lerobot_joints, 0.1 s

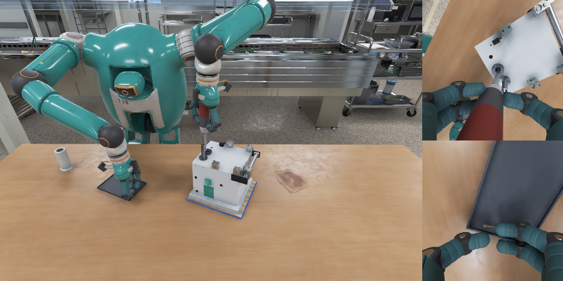R joints 96 23 -94 77 -87 62 73, 460 49 14, -4 10 -99, -100 1 4, 7, tips 0 -12 129, 12 12 130, -12 12 130. L joints 131 83 -118 106 -60 78 71, 424 303 256, -12 -5 -99, 83 54 -13, 21, tips 0 19 128, 12 -16 130, -12 -21 129. Torso joints 460. Base. Camera 1057 322 607, -84 0 -54, 0 100 0
{"right_j1.pos": 96.0, "right_j2.pos": 22.9, "right_j3.pos": -94.5, "right_j4.pos": 76.9, "right_j5.pos": -87.1, "right_j6.pos": 62.5, "right_j7.pos": 73.3, "right_grip.pos": 5, "right_thumb_x.pos": 0.0, "right_thumb_y.pos": -12.1, "right_thumb_z.pos": 129.0, "right_index_x.pos": 11.5, "right_index_y.pos": 11.9, "right_index_z.pos": 130.2, "right_middle_x.pos": -11.5, "right_middle_y.pos": 11.9, "right_middle_z.pos": 130.2, "left_j1.pos": 131.3, "left_j2.pos": 82.9, "left_j3.pos": -118.1, "left_j4.pos": 106.3, "left_j5.pos": -60.2, "left_j6.pos": 77.6, "left_j7.pos": 70.5, "left_grip.pos": 17, "left_thumb_x.pos": 0.0, "left_thumb_y.pos": 19.4, "left_thumb_z.pos": 128.4, "left_index_x.pos": 11.5, "left_index_y.pos": -16.4, "left_index_z.pos": 130.1, "left_middle_x.pos": -11.5, "left_middle_y.pos": -20.9, "left_middle_z.pos": 129.3, "t1.pos": 460.1, "forward.pos": 0.0, "left.pos": 0.0, "turn_left.pos": 0.0}

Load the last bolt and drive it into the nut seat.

{"right_j1.pos": 95.3, "right_j2.pos": 22.7, "right_j3.pos": -94.7, "right_j4.pos": 76.2, "right_j5.pos": -87.5, "right_j6.pos": 61.9, "right_j7.pos": 73.0, "right_grip.pos": 6, "right_thumb_x.pos": 0.0, "right_thumb_y.pos": -13.6, "right_thumb_z.pos": 129.8, "right_index_x.pos": 11.5, "right_index_y.pos": 11.9, "right_index_z.pos": 130.4, "right_middle_x.pos": -11.5, "right_middle_y.pos": 11.9, "right_middle_z.pos": 130.4, "left_j1.pos": 130.8, "left_j2.pos": 82.7, "left_j3.pos": -118.2, "left_j4.pos": 106.5, "left_j5.pos": -60.3, "left_j6.pos": 77.0, "left_j7.pos": 70.6, "left_grip.pos": 5, "left_thumb_x.pos": 0.0, "left_thumb_y.pos": 8.4, "left_thumb_z.pos": 123.4, "left_index_x.pos": 11.5, "left_index_y.pos": -6.5, "left_index_z.pos": 124.9, "left_middle_x.pos": -11.5, "left_middle_y.pos": -9.8, "left_middle_z.pos": 122.6, "t1.pos": 459.8, "forward.pos": 0.0, "left.pos": 0.2, "turn_left.pos": 0.0}
